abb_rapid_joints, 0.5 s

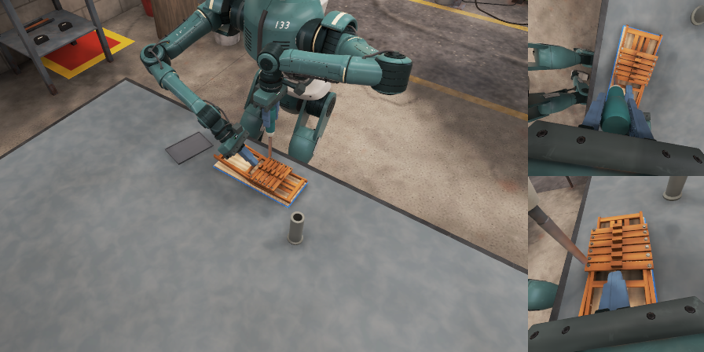R joints 73 18 -98 95 -82 35 -35, 378 128 809, -13 72 -68, 98 18 0, 0. L joints 116 49 -102 129 -72 86 -12, 329 160 976, -1 1 -100, 100 1 -1, 34. Torso joints 334. Base. Camera 1038 621 1704, -53 -37 -76, -57 82 0
T_ROB_R: MoveAbsJ [72.7,18.3,-98.2,95.3,-82.3,35.4,-35.5], vmax, fine, tool0;
T_ROB_R: g_MoveTo 0.0;
T_ROB_L: MoveAbsJ [115.5,48.5,-101.5,129.2,-72.2,85.8,-11.7], vmax, fine, tool0;
T_ROB_L: g_MoveTo 34.0;
Set_torso [333.8];
Set_base [0.0,0.0,0.0];

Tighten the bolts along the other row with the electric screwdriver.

T_ROB_R: MoveAbsJ [72.6,18.2,-98.5,95.0,-82.4,35.6,-35.5], vmax, fine, tool0;
T_ROB_R: g_MoveTo 0.2;
T_ROB_L: MoveAbsJ [113.6,44.2,-100.6,116.1,-72.4,88.0,-20.0], vmax, fine, tool0;
T_ROB_L: g_MoveTo 0.0;
Set_base [0.1,0.1,0.0];
